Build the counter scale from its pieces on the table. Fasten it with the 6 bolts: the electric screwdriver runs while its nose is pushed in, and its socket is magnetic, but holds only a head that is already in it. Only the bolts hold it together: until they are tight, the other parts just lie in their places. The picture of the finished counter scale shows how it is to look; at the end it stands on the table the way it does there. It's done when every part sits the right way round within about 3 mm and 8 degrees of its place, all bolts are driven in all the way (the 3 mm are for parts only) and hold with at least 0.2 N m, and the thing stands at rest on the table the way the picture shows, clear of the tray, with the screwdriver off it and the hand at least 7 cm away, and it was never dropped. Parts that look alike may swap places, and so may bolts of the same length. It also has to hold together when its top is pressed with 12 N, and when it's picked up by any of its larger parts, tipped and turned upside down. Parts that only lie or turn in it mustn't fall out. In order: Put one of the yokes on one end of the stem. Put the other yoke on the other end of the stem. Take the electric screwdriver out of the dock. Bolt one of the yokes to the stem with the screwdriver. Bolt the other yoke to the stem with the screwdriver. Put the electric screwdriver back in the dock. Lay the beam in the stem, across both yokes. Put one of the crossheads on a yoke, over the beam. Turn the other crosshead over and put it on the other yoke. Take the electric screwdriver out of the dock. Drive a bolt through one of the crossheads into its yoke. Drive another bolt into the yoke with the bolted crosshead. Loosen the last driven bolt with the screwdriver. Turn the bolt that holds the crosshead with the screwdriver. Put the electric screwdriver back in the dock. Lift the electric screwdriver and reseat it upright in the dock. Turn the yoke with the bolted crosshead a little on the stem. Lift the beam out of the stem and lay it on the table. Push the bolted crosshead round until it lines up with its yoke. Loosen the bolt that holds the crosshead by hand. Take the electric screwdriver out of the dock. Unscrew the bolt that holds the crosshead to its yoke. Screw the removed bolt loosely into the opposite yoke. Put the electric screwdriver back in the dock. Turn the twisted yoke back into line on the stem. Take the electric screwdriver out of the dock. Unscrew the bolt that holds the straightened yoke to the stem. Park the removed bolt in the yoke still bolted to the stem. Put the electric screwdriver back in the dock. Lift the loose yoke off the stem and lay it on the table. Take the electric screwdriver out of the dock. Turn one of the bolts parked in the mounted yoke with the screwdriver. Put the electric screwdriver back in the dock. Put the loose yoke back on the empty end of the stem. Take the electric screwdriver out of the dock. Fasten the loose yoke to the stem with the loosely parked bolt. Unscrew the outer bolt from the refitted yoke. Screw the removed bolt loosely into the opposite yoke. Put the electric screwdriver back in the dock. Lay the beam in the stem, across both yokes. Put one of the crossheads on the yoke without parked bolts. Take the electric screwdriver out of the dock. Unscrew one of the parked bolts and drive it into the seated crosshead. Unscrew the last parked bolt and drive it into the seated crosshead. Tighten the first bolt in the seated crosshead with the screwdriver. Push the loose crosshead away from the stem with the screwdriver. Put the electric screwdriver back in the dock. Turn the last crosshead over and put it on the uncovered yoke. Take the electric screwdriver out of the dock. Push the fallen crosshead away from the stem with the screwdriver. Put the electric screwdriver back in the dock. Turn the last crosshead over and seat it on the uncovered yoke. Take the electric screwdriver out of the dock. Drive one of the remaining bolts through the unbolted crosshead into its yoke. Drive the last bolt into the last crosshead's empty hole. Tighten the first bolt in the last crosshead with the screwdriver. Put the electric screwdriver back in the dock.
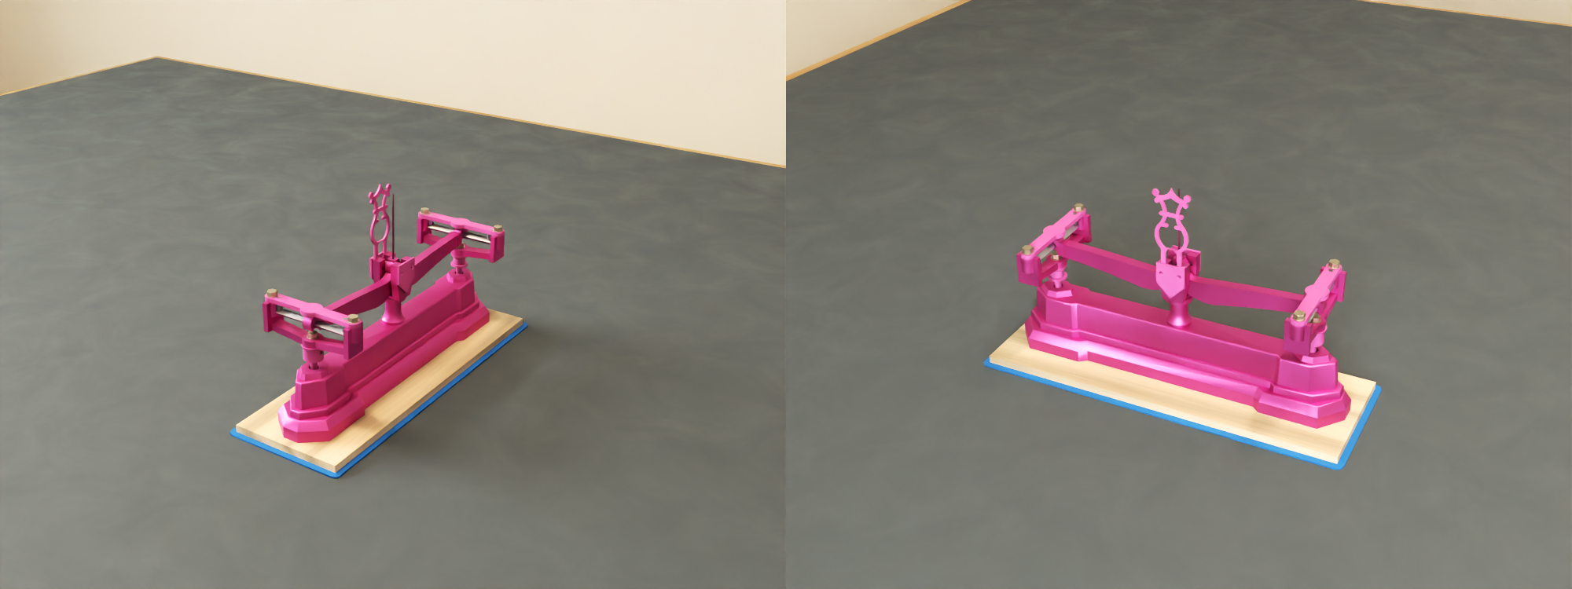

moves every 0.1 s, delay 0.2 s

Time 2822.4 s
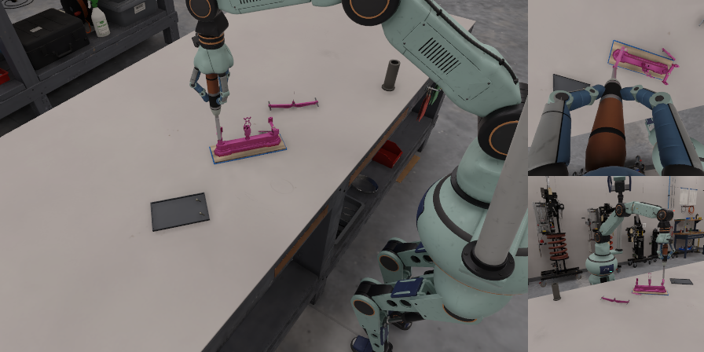C546 R467657465499600500600501506022t500474645i514506643m486507643e548578436

hold
Rt500531482
hold
hold
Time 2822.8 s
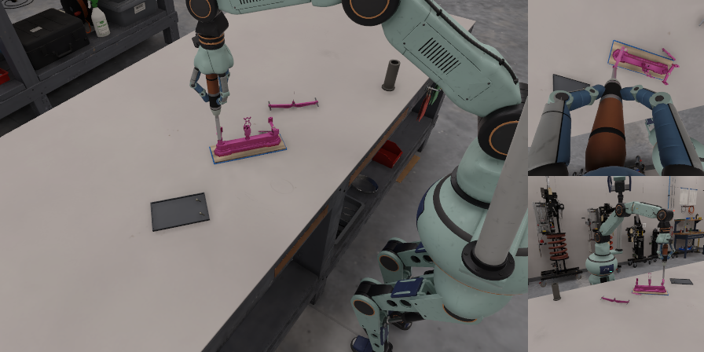C546 R467657465499600500600501506022t500474645i514506643m486507643e548578436

Rt500530483
hold
Ri477480480
hold
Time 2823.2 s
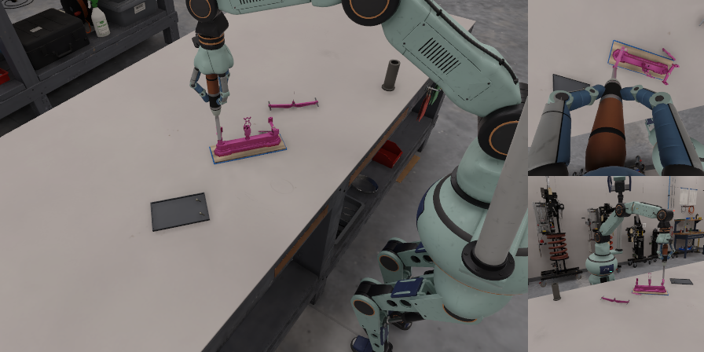C546 R467657465499600500600501506022t500474645i514506643m486507643e548578436

hold
hold
hold
hold
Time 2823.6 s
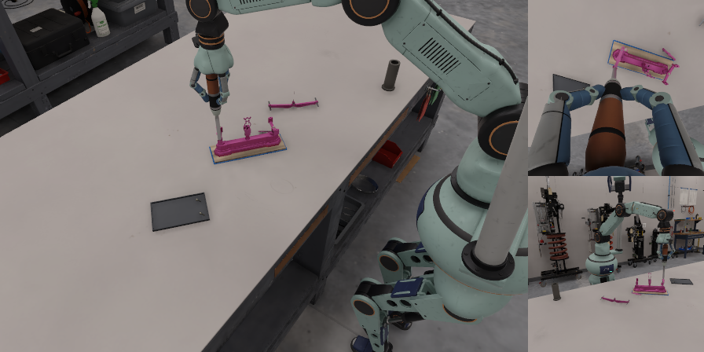C546 R467657465499600500600501506022t500474645i514506643m486507643e548578436

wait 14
R500498500
R500497500
hold
hold
R500500500
R500501501
R500502501
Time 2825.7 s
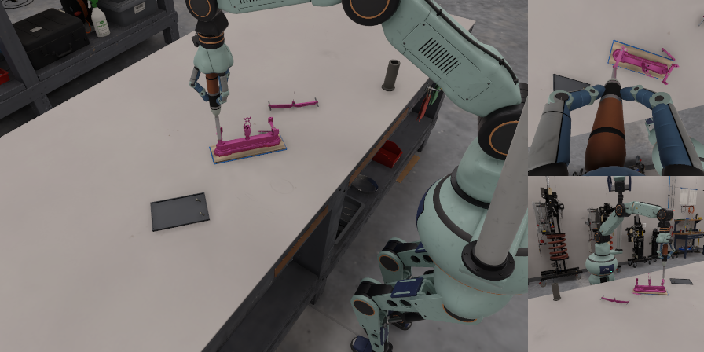C546 R467656465499600500600501506022t500474645i514506643m486507643e548578436

R500502501
R500502500t500531482
R500499500
Rt500530483m521483483
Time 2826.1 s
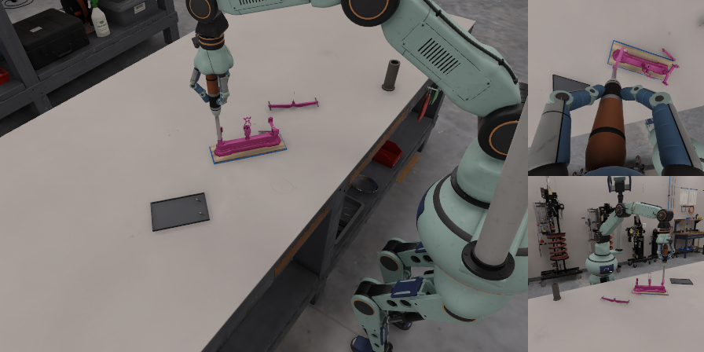C546 R467657465499600500600501506022t500474645i514506643m486507643e548578436

hold
hold
Rt500531482
hold
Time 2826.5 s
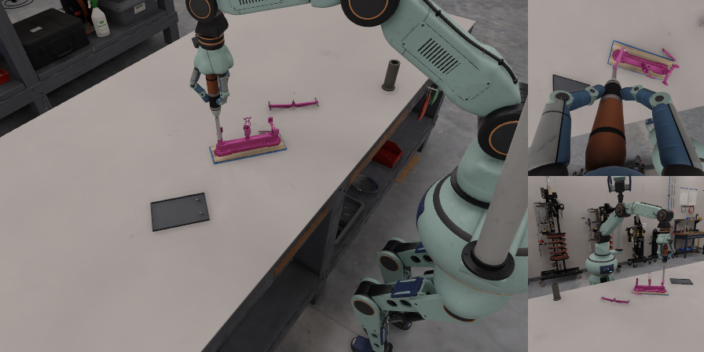C546 R467657465499600500600501506022t500474645i514506643m486507643e548578436

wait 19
R501499500500498501500
R501500500500492501500
R500500501500483500500
R499500502501470500500t501530483
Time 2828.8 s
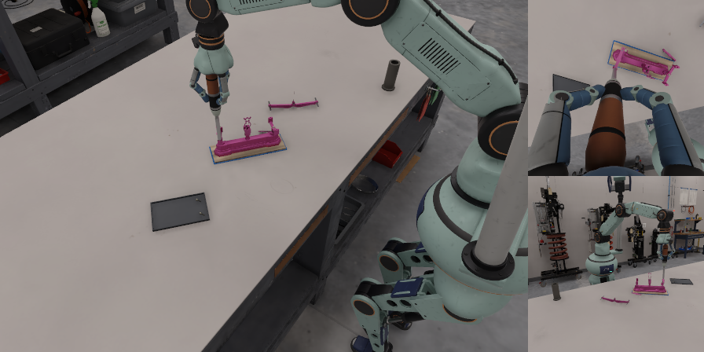C546 R467657465498600500600502509022t500474645i514507643m486507643e548577436

R499500502501460500500
R499500502500457500500
R499500502500456500500
R498500502500456500500
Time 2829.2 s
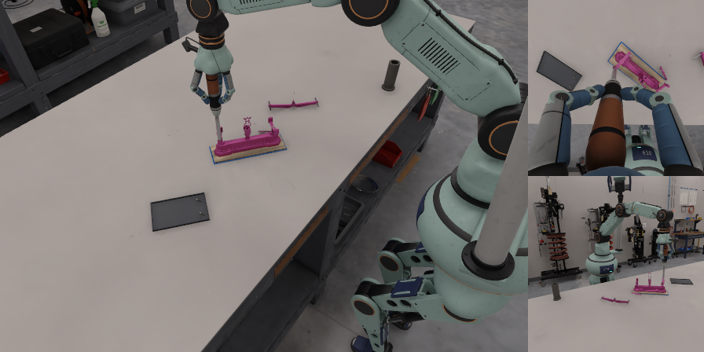C546 R466657466499600499584502555022t500474645i514507643m486507643e548579437

R498501501500456500500
R498501501501456500500
R498500500501455500500
R497501500500455500500
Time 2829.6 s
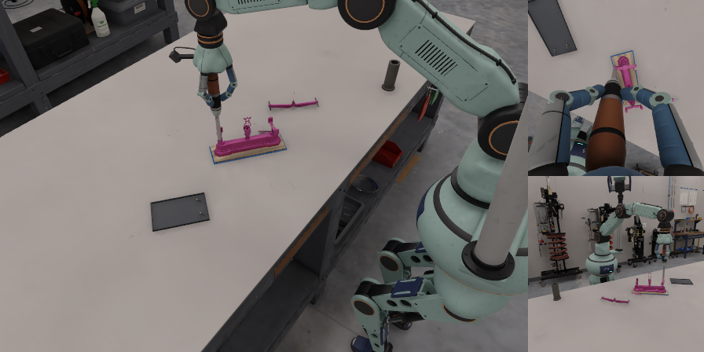C546 R466657466499600498531502595022t500474645i514507643m486507643e547581437

R497501500500456500500
R498501499500456500500
R498501498500455500500
R498501498501455500500
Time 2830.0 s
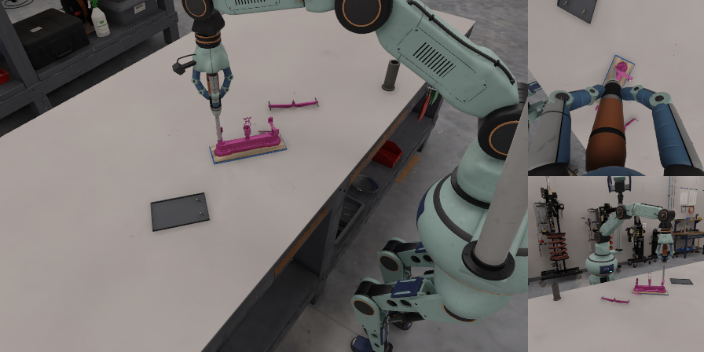C546 R465657466500600498473502596022t500474645i514506643m486507643e546582437

R498501498501455500500
R499501498500456500500
R499501498500456499500
R499501498500456499500
